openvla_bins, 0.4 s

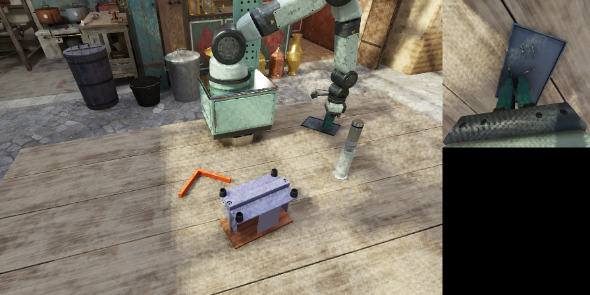R 463 -94 1103, -5 79 61, 18 -59 79, 12. Camera 618, -3 -80 -60

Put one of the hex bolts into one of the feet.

128 126 126 128 128 128 1
